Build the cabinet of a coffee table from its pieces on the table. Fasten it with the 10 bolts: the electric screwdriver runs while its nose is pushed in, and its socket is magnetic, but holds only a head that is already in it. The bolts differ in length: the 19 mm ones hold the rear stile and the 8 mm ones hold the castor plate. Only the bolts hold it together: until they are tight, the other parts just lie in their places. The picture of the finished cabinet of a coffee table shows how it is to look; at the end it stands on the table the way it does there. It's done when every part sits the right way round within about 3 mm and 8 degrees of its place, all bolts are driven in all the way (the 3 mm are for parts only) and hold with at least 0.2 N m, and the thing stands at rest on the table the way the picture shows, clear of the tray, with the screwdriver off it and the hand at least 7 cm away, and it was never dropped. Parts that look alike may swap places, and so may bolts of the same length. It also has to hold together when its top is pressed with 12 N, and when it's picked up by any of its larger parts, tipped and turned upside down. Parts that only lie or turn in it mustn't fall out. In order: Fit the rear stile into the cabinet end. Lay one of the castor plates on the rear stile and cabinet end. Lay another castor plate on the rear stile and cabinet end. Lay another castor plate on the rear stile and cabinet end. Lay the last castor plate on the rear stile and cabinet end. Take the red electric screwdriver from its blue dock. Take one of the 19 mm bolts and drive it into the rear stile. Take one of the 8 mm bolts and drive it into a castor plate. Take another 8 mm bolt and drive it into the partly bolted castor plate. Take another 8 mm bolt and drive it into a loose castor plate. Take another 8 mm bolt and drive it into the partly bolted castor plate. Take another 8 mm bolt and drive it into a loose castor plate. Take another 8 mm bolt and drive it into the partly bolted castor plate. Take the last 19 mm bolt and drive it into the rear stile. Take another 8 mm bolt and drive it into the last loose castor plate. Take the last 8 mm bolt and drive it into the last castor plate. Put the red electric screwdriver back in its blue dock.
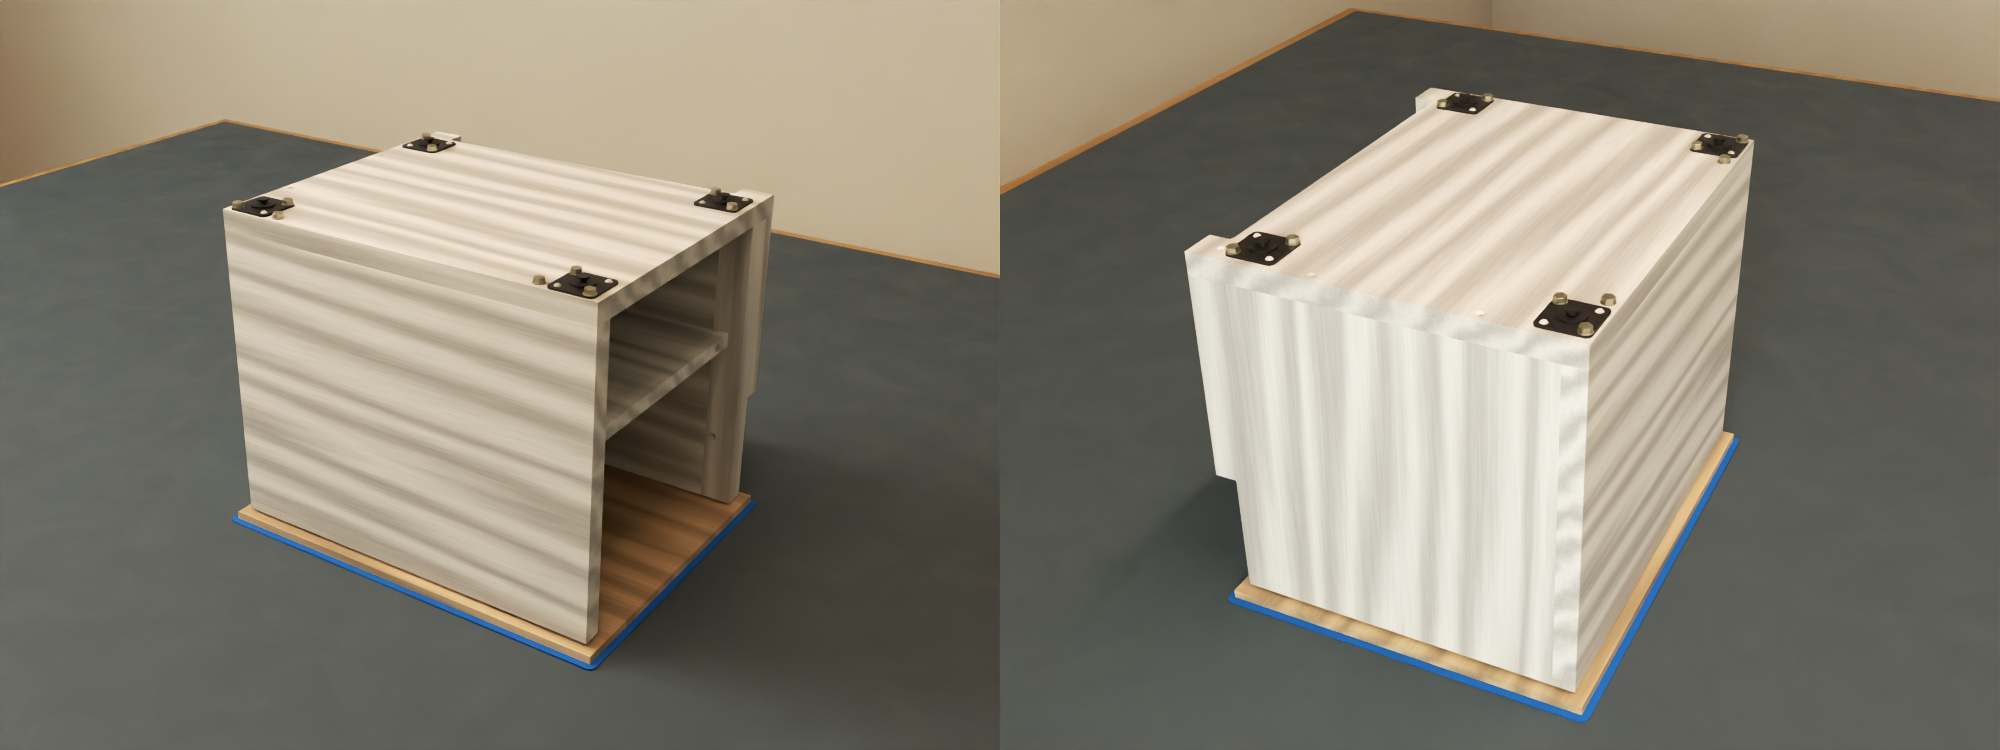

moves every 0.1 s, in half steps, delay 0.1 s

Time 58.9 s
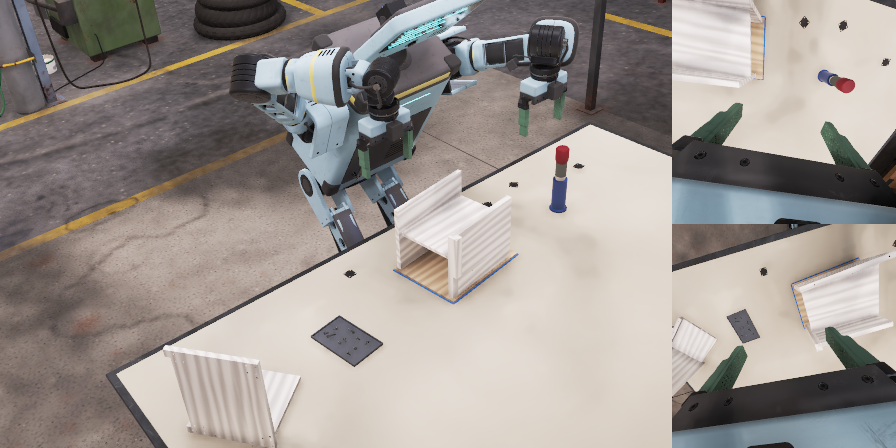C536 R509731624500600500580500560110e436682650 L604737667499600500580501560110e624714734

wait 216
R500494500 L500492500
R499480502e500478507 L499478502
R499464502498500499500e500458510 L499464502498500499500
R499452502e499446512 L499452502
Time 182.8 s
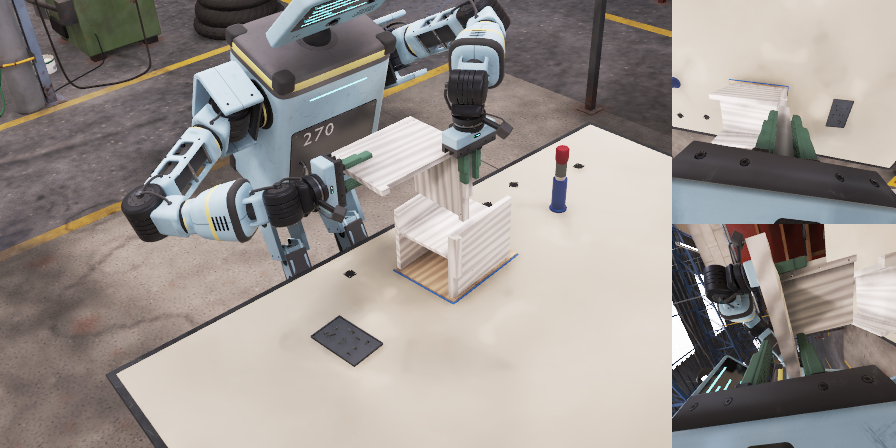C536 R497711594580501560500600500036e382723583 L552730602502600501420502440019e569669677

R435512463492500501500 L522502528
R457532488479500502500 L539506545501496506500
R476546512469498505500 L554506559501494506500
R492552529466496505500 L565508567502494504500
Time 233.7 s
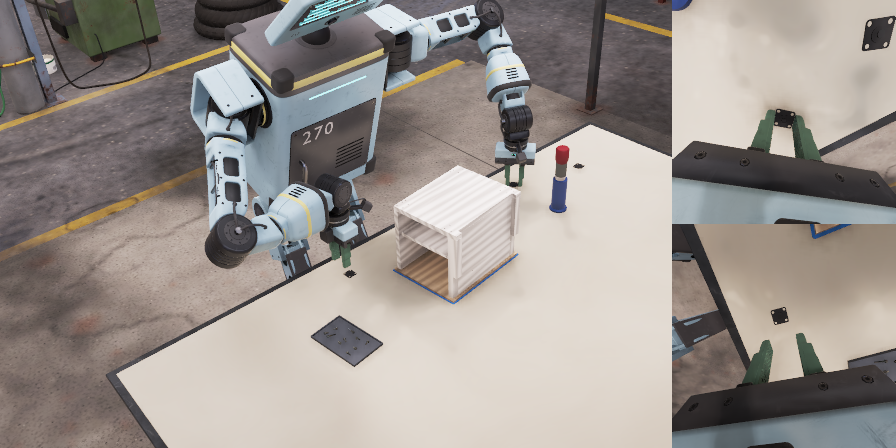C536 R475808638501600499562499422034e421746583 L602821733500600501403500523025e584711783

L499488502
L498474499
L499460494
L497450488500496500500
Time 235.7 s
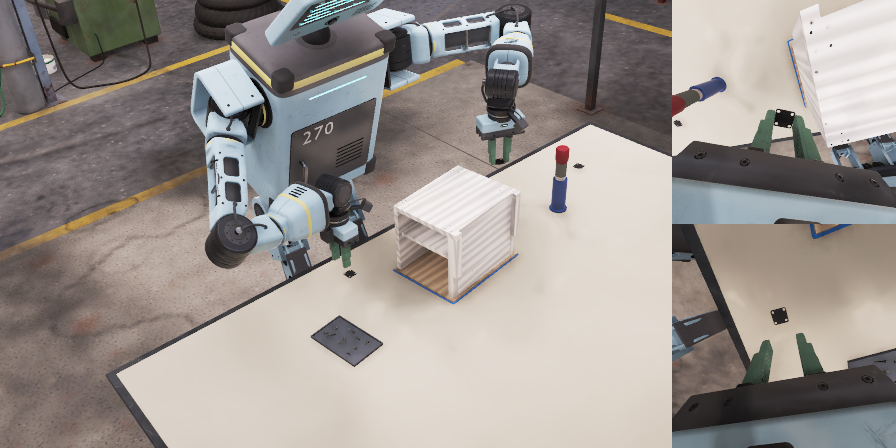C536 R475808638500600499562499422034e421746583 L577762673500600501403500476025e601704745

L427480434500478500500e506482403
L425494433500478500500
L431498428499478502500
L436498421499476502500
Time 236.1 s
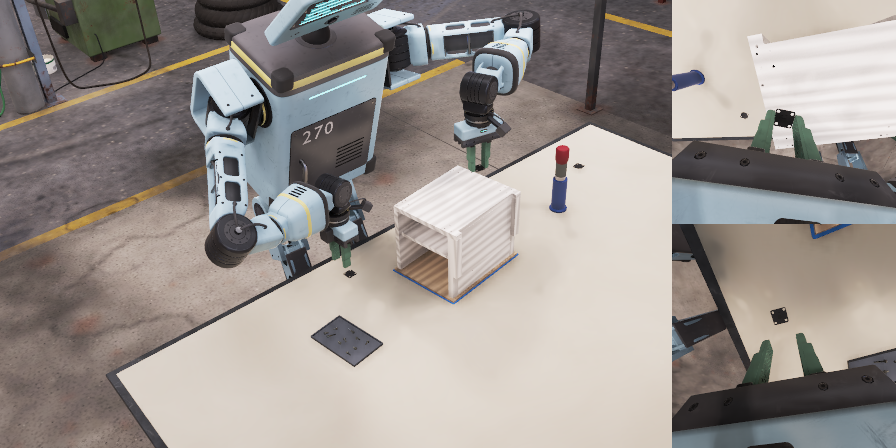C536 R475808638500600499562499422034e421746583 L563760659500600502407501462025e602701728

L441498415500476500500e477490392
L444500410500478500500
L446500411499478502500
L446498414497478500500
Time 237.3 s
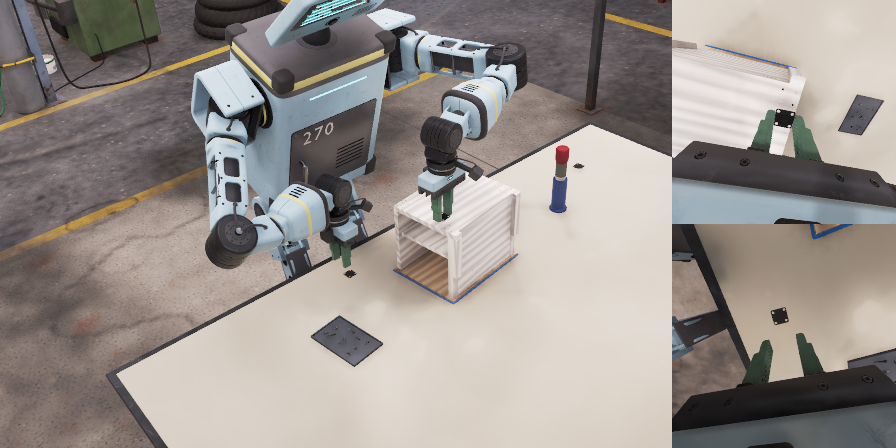C536 R475808638500600499562499422034e421746583 L538765619500600501427500431025e584703680

hold
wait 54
L502502497
L509504491
L512508487
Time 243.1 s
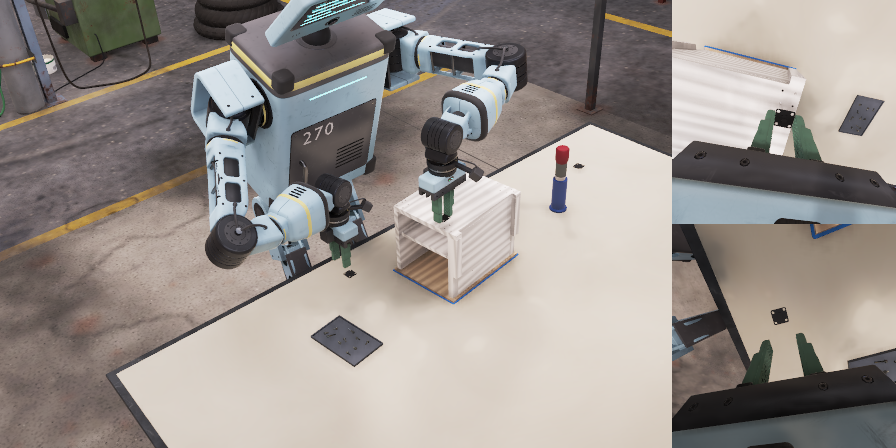C536 R475808638500600499562499422034e421746583 L539766618500600501427500432025e584703680

L513510482
L513510482
L511510488
L507508493
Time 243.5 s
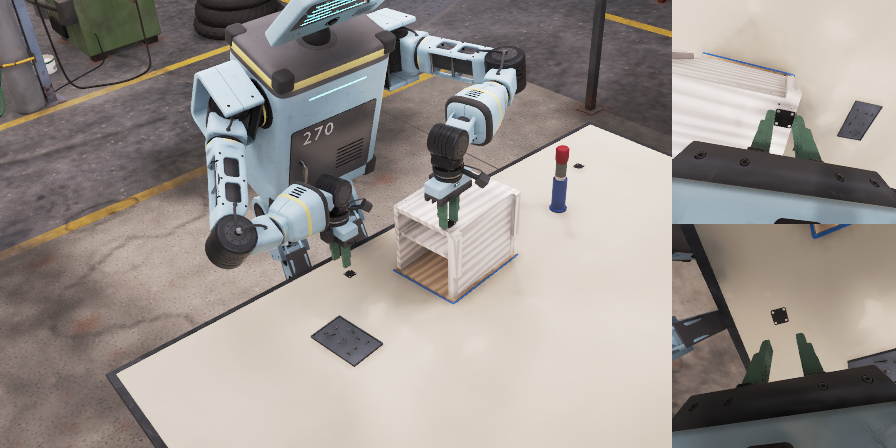C536 R475808638500600499562499422034e421746583 L542768615499600501427500432025e583705679

L502506497
L501506498
L500508500
L500508500
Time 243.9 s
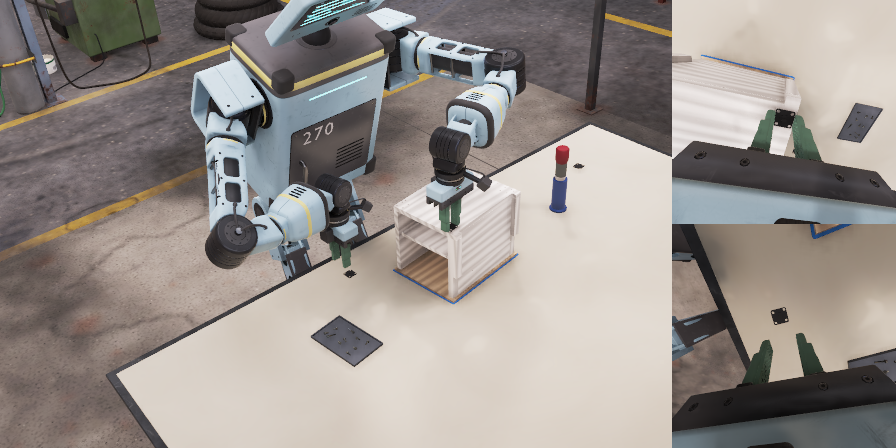C536 R475808638500600499562499422034e421746583 L542769614500600501427500432025e583705679

L500506500
L503504500501500498514
hold
L500502500500500500508
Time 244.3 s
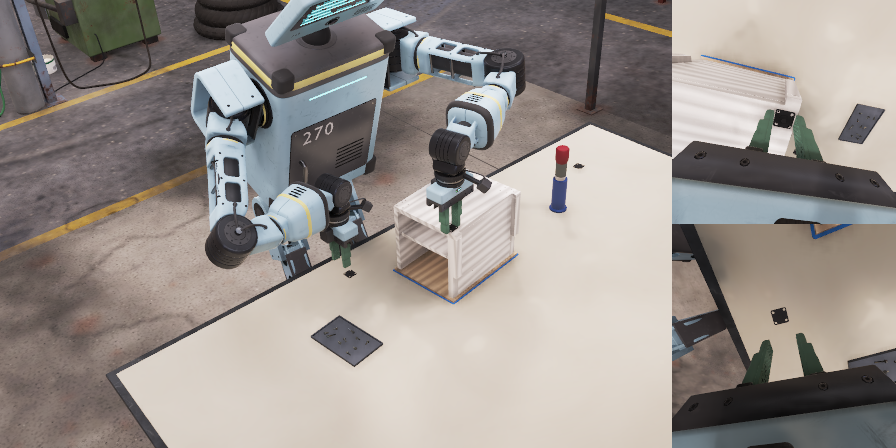C536 R475808638501600499562499422034e421746583 L542770614500600502427501432035e583706679

hold
hold
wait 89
R500504500 L500496500
R500512500 L500486500
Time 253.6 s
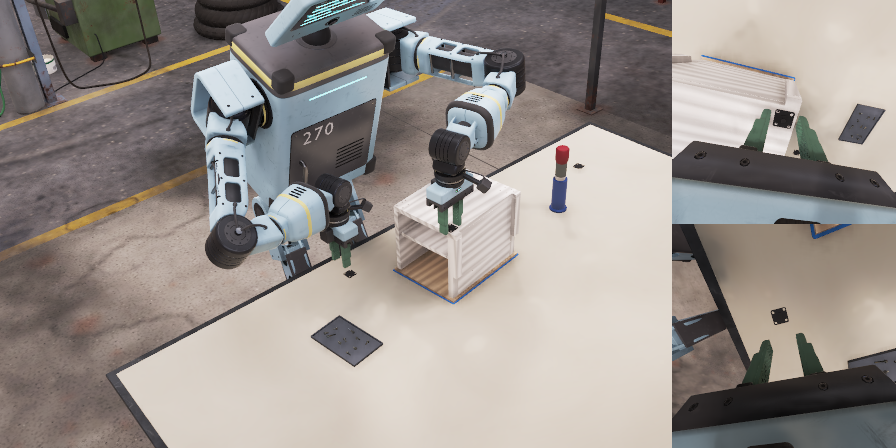C536 R475808638501600499562499422034e421746583 L542770614500600501427501432036e583706679

R500522500 L502470501500500500503
R500534500 L506456505500502500503
R500536500 L515454516500506500495
R500528503 L529464536500512500500
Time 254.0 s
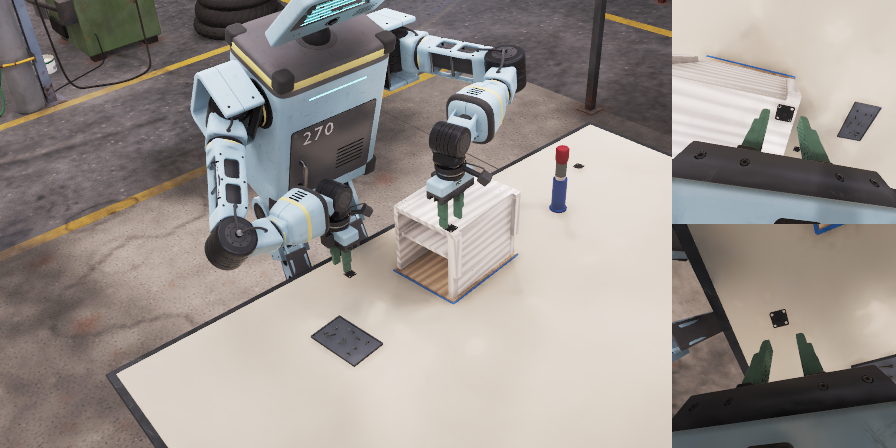C536 R475813637500600499562499422034e420749585 L543763615500600501426501433039e584702681

R502516501 L543480553500516500500
L558494567500520500500
R499502502 L566502573502522501500e546498583
L566504575502522501500
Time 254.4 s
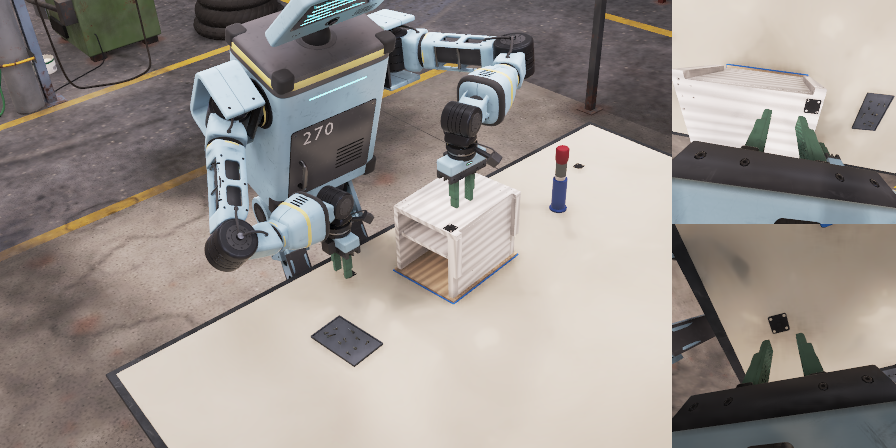C536 R475816638500600499562499422034e420750585 L554759628500600501418501443034e594700697

L565502574500524500500
L564502576500524500500
L564502579500524500500
L564504579503522500500
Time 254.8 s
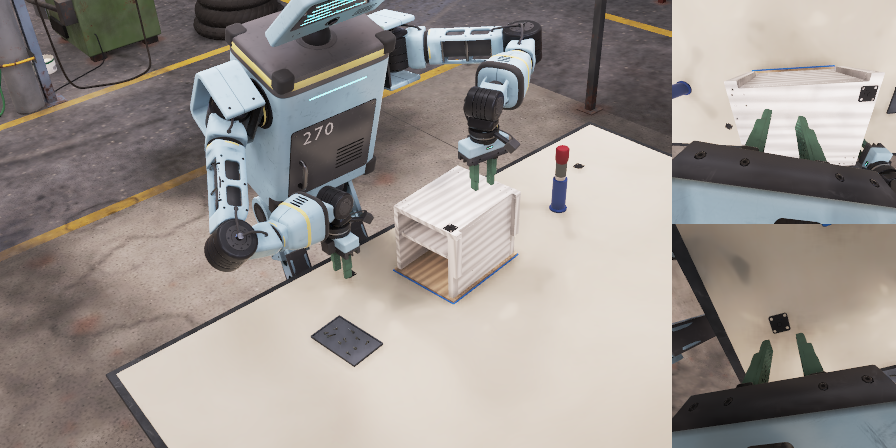C536 R475817638501600499562499422034e420750585 L566760643500600501410500457034e599701712

L562504577503522500500e511500594
L562504577500524500500
L565504577500524500500
L564508576500522500500
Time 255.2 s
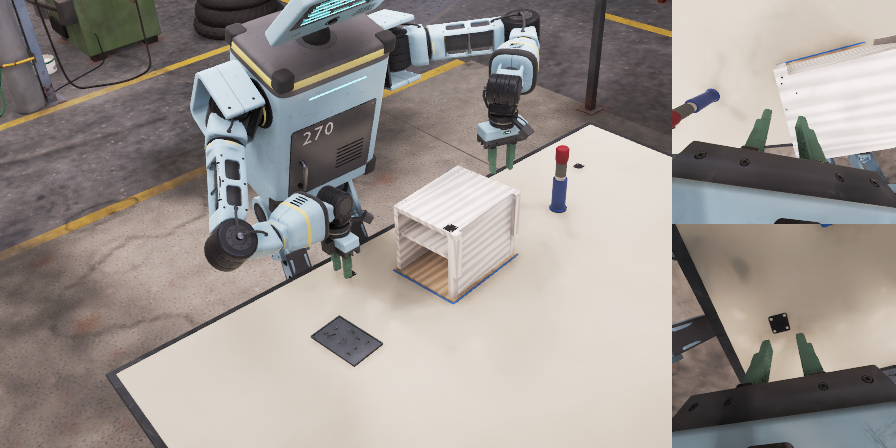C536 R475817638501600499562499422034e420750585 L582760663500600501403500476034e601703740

L563508573500522500500
L563508573501524498500
L563508573501524498500
L560506573500522500500
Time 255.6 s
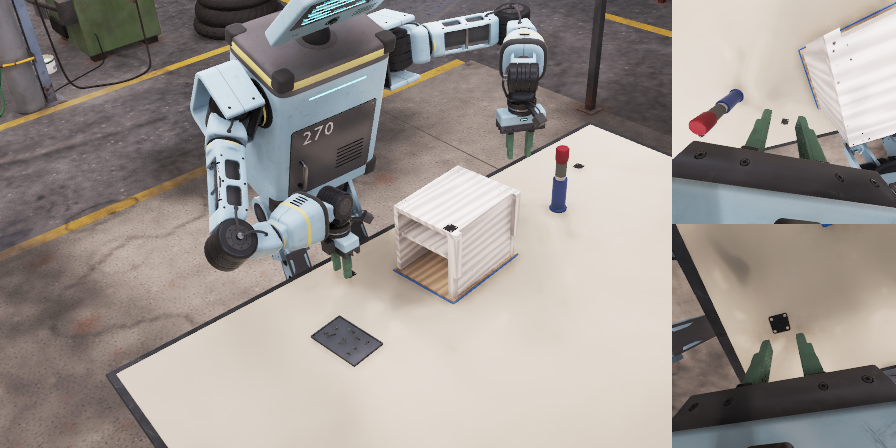C536 R475817638501600499562499422034e420750585 L594762677500600501400500491034e599705754

L561506576502522501500
L564508576503524500500
L566510575501524498500
L565510574500522500500
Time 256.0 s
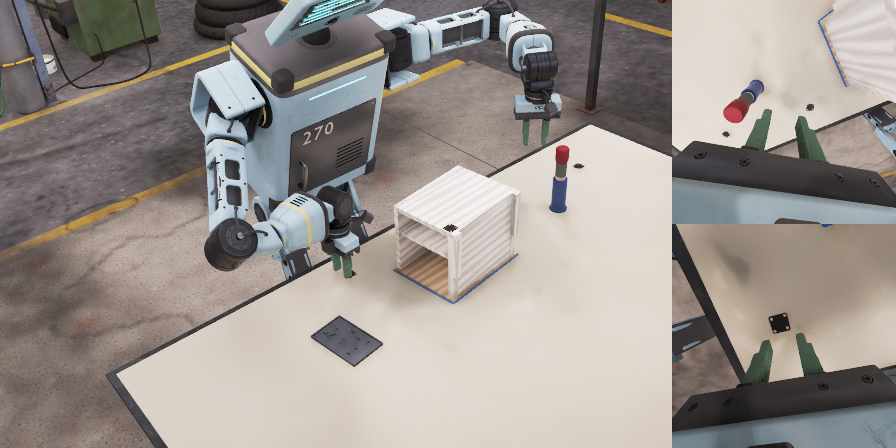C536 R475817638501600499562499422034e420750585 L607764694499600501400499509034e593707769

L563518573500522500500
L560534571500522500500
L555548567501522498500
L550556564501520498500
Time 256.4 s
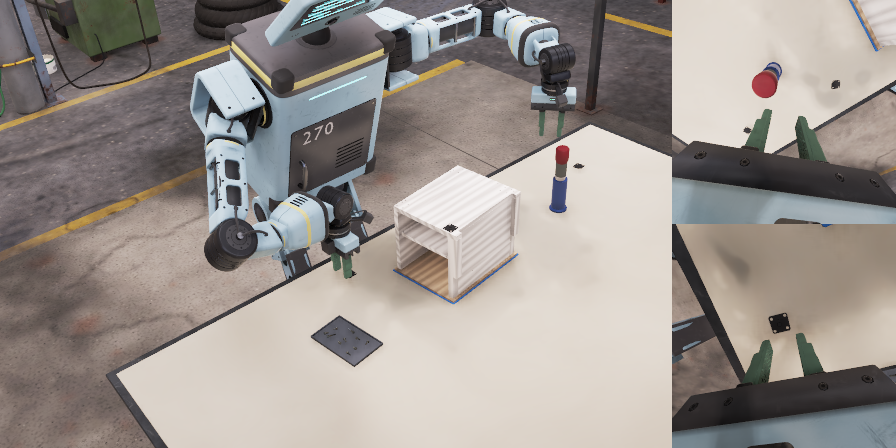C536 R475817638501600499562499422034e420750585 L623770713499600501404499528034e587707780

L550558561498518499500e488510516
Re501500498 L551556562498518499500
L551554562500520500500
L553552563500520500500
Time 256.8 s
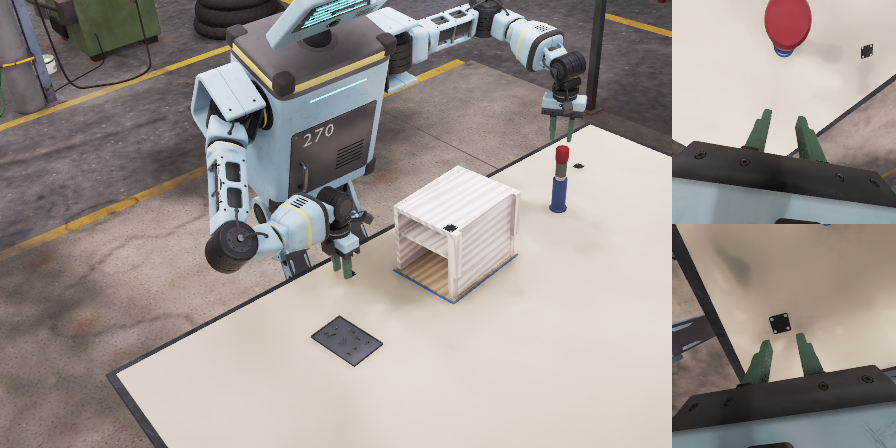C536 R475816638501600499562499422034e420749585 L634782727499600500409499541034e585708782

L550564564501518498500
L553560560500518497500
L553558560500518500500
L551558562500520500500
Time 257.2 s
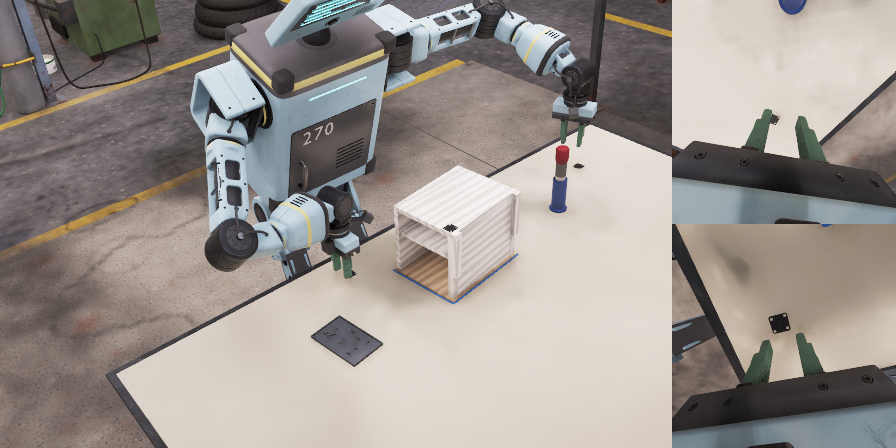C536 R475817638501600499562499422034e420750585 L644794739499600500415499553034e587709780

L548558560501518498500
L543554553501516498500
L535550537498512499500e523518455
L520546520500508497500
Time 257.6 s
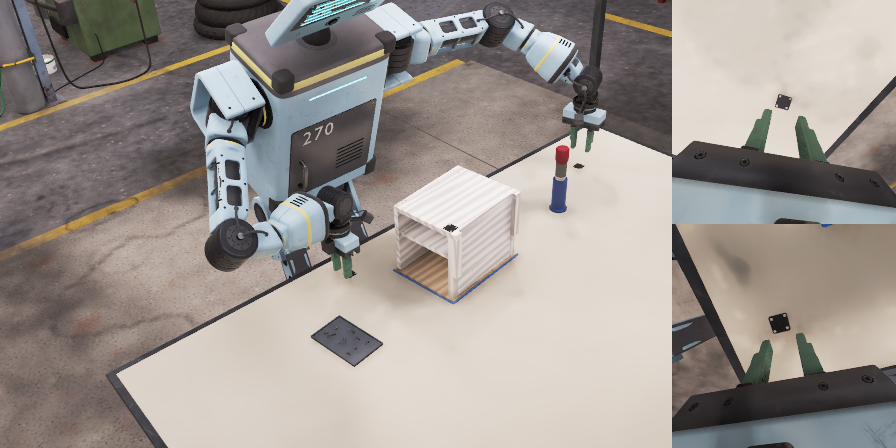C536 R475817638501600499562499422034e420750585 L655808753499600500423499564034e593714770

L514540508
L505532504
L499522502
hold
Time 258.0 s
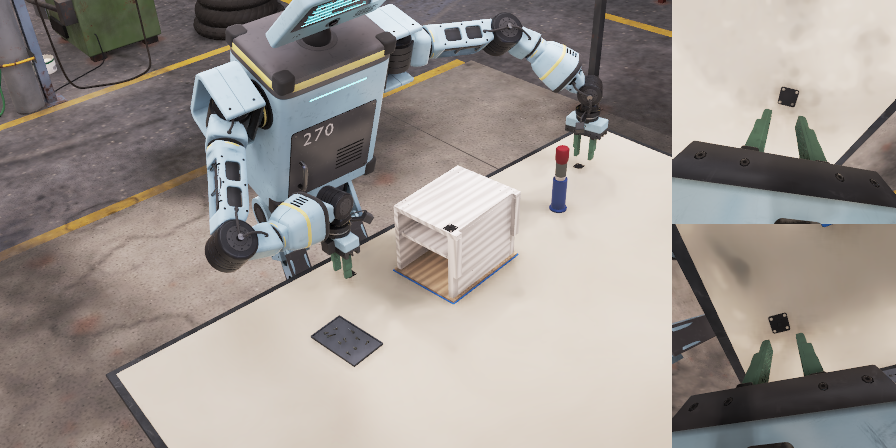C536 R475817638501600499562499422034e420750585 L657816755500600500425500566034e595717764

R500500500
hold
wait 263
R502500501 L500502497
R508504506 L494502491
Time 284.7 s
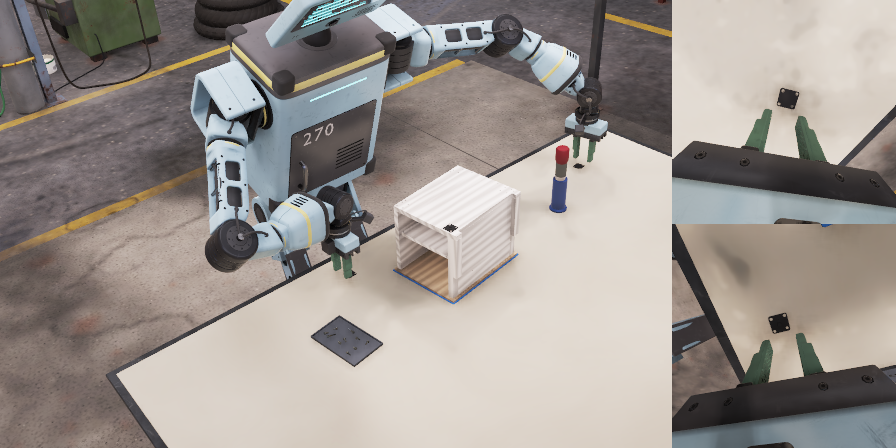C536 R475817638500600499562499422034e420750585 L657816755501600500425500566034e595717764

R515506511 L489504485499502502500
R517508515500498500500 L484506481
R515510516 L482508480
R511510513500498500500 L487508488
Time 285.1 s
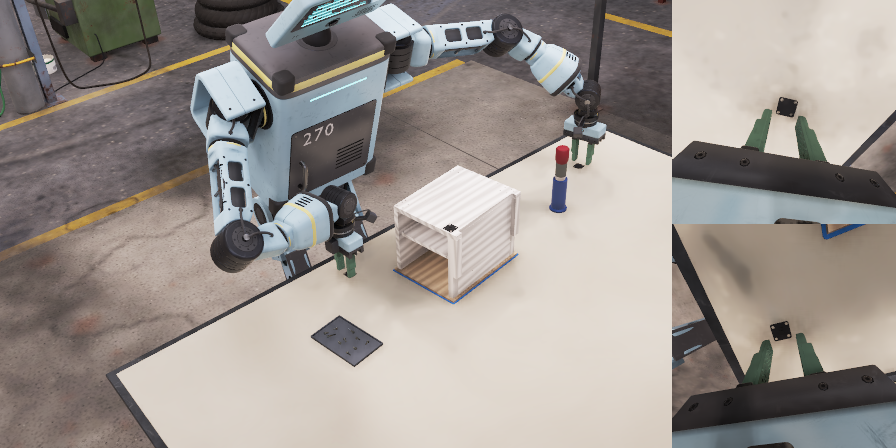C536 R478818640500600499563499422034e425753587 L654818752500600500426500567034e595717765

R506508505 L494506495
R503508500 L498506499
R500508500 L500508497
R500508500 L500506500
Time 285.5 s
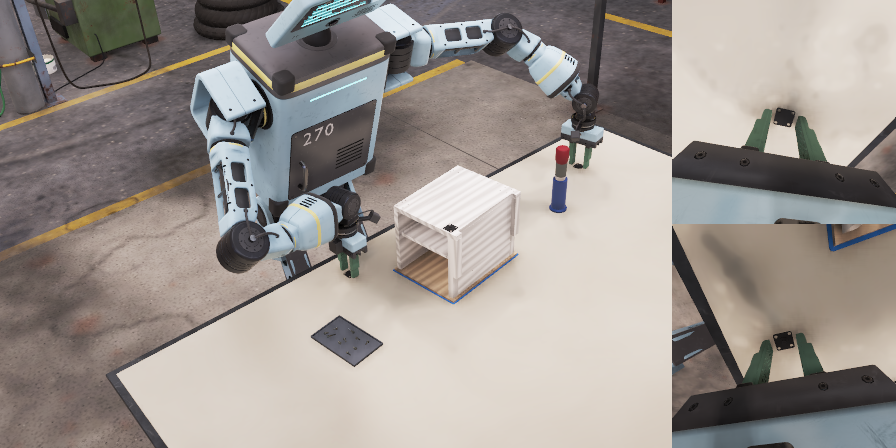C536 R479820642500600499563499423034e426754588 L653819750500600500426500567034e595717765

R501506498 L499504502
L500504500
L500502500
hold
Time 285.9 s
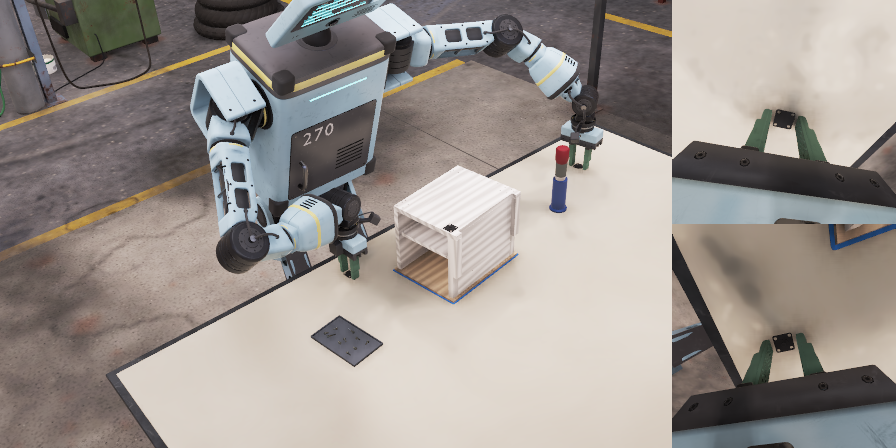C536 R479821641500600500563499423034e425754588 L653820750500600500426500567034e595718764

hold
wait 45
R500502500500500500493 L500500500502500501493
hold
hold
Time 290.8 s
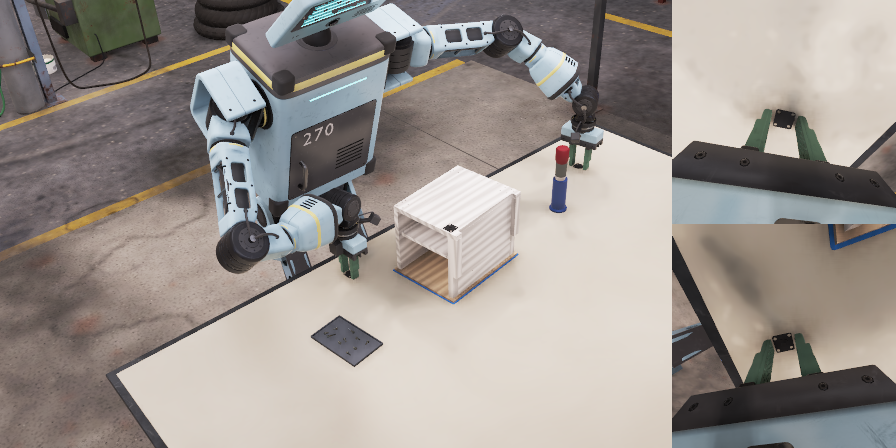C536 R479821641500600500563499422027e425754588 L653820750499600500426499567034e595718764

hold
hold
hold
hold
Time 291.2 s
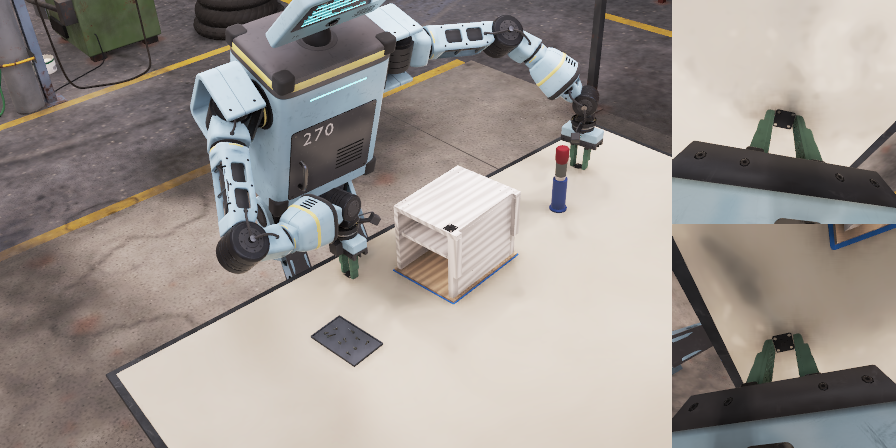C536 R479821641500600499563499422027e426754588 L653820750499600500426499567027e595718764

hold
R500502500500500500495 L500500500500500500495
hold
hold
hold
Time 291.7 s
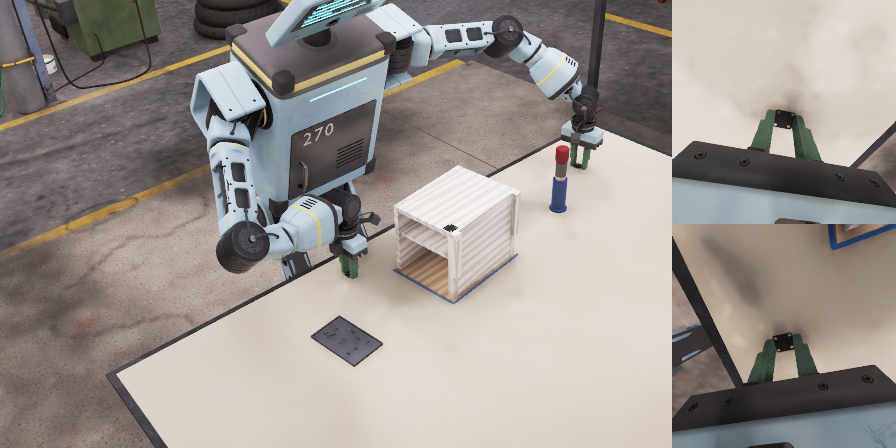C536 R479821641500600499563499422026e426754588 L653820750499600500426499567025e595718764

R500502500500500500496 L500500500500500500495
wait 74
R500492500 L500492500
R500480500 L500482500
R500466500 L498466499
R500454500 L497454498
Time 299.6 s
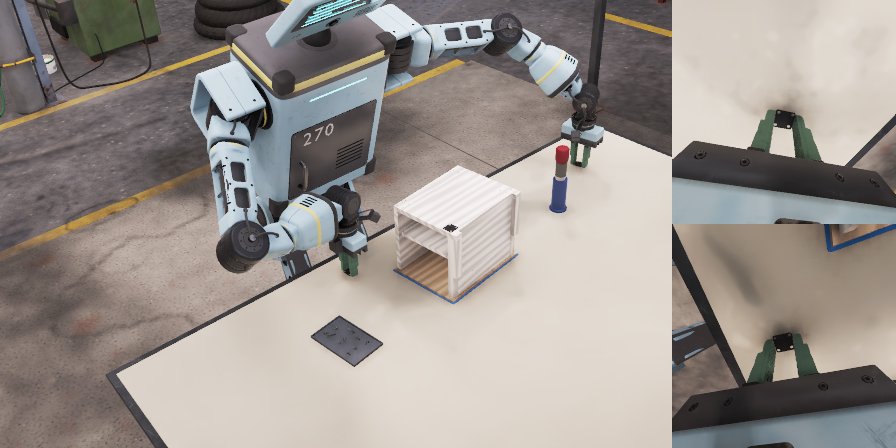C536 R479818641500600500563499422026e426753587 L653817750499600500426499567025e595717765

R503442500500504500500 L488450489500502500500
R507434497500508500500e514470488 L479448478
R512422497502512501500 L469442465500502500500
R518410499502516501500 L460436453500502500500
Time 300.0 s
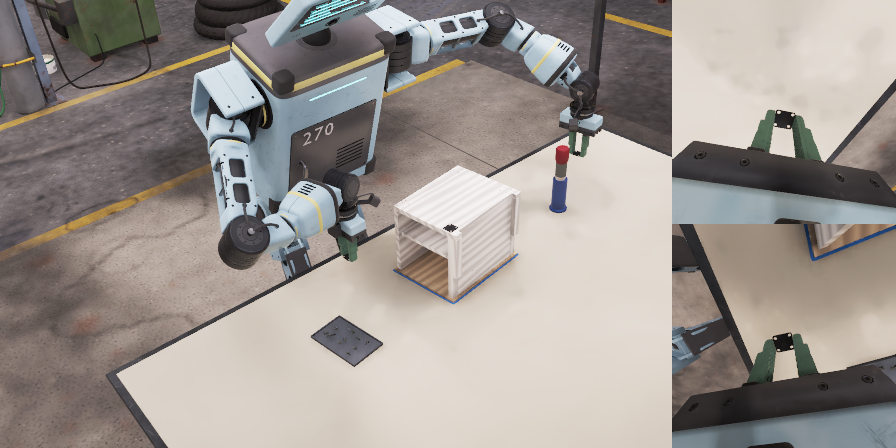C536 R480804641501600500560499420026e427748585 L650806747500600500426500568025e591712773

R527410497500528500500 L456434448500504500500
R537408493500540500500e547458490 L456430446499504502500
R547412490499546502500e557436487 L456432446499504502500
R554418490499550502500e559418486 L457434447
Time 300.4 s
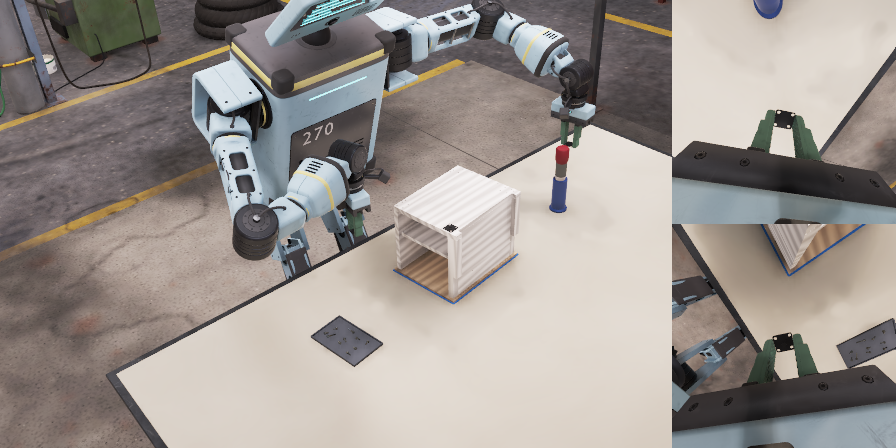C536 R489781640500600500534499406026e439736582 L639789734500600500429500570025e585709782

R555418488500554500500e553422492 L456434446500504503500
R551420488500554500500e545420493 L456432446
R557430487500558500500e540430499 L454430444500504500500
R562446486501564498500 L454432444500504500500
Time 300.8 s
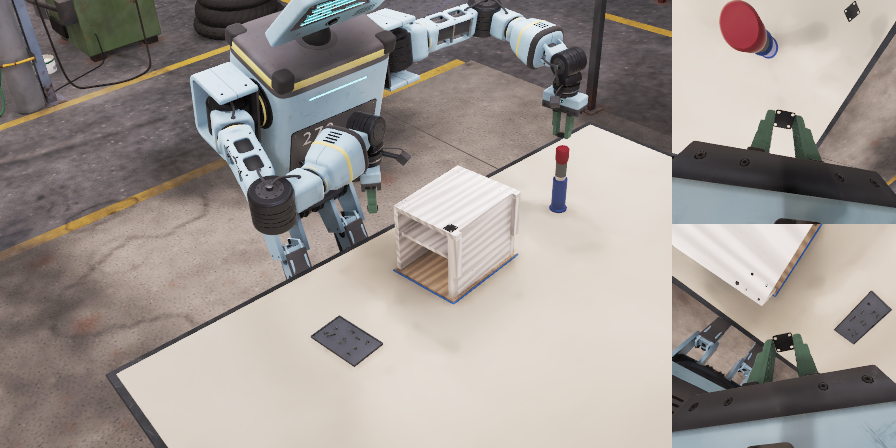C536 R499766637500600499498499400026e447723580 L630775723500600500430499572025e585709783

R567468487501568498500 L449446441499504502500
R569486483500568500500 L444464435500504503500
R563490484500562500500 L439476431502506501500
R554492487498554499500 L436484429500506500500
